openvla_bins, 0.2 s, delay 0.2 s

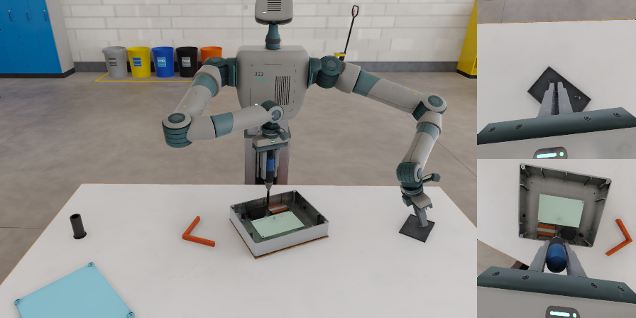R 120 60 1406, 0 89 45, -93 18 -34, 37. L 724 247 1403, 44 77 47, 14 46 -88, 8. Base. Camera 896, -1 -89 -46

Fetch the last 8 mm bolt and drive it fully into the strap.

128 128 128 128 128 128 0 129 129 129 128 128 128 18 128 128 128
